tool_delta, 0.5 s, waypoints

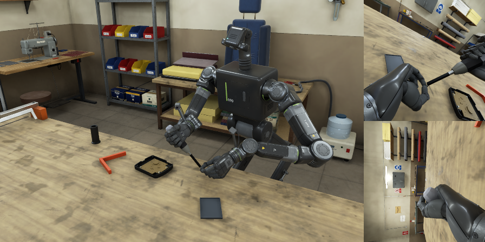R -31 493 1048, 14 -40 -91, -85 43 -32, 0, tips 35 64 103, 20 37 68, 5 36 69, -10 32 64, -21 30 63. L 66 669 1074, -87 43 24, 26 -1 97, 0, tips 18 -39 106, 19 -51 108, 7 -45 63, -10 -43 56, -22 -42 51. Base. Camera 734, -1 39 92, 100 2 0

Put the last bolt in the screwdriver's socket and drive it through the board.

R499499500500500500500t499503498i502509489m500508491r499511488l500511484 L501498500520500505500t501494496i501505497m500500500r500500500l500500500 B500500500
